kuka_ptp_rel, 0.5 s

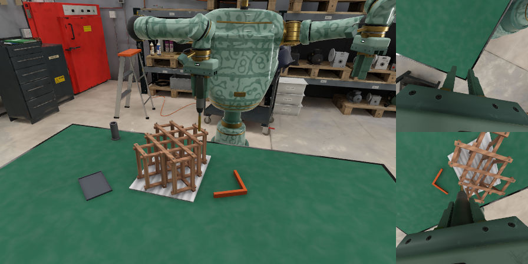R joints 101 44 -92 103 -120 111 -129, 457 -208 369, -2 1 -100, -48 -88 0, 34. L joints 109 58 -90 96 145 -127 -8, 465 335 446, 0 0 -100, -100 5 0, 26. Torso joints 420. Base. Camera 1241 -232 628, -88 2 -47, 2 100 2

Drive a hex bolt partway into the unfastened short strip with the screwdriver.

R: PTP_REL {A1 -0.25, A2 -0.35, A3 -0.20, A4 -1.31, A5 0.09, A6 -0.22, A7 -0.86}
R: GRIP(24.4)
L: PTP_REL {A1 -0.40, A2 -0.93, A3 -0.02, A4 -1.29, A5 -0.25, A6 0.05, A7 -0.43}
SET_base({forward -57.9, left 17.3, turn_left -0.54})
